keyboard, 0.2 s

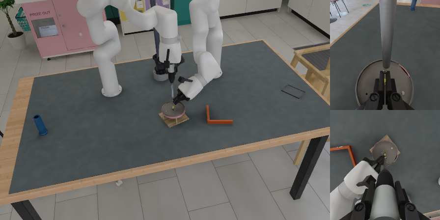R -13 768 1179, 0 100 0, -98 0 19, 34. L 10 972 1189, -79 46 -41, -46 0 89, 2. Camera 1082, -4 66 75, 100 6 0

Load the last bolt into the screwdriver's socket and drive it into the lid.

R> f5 s1 x34 L> x2
